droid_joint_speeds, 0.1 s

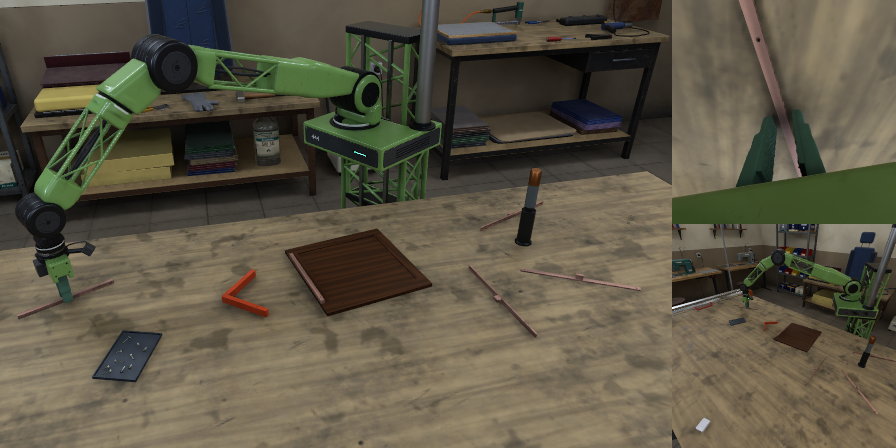R joints 2 69 65 0 46 5, 1084 -39 4, 0 0 -100, 12 99 0, 22. Torso joints 700. Base. Camera 1410 1247 874, -61 -61 -50, -70 71 -1

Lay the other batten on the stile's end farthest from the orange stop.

[0.01, 0.02, -0.02, 0.00, 0.00, -0.01, 0.79, -0.001, 0.000, 0.000, 0.00]
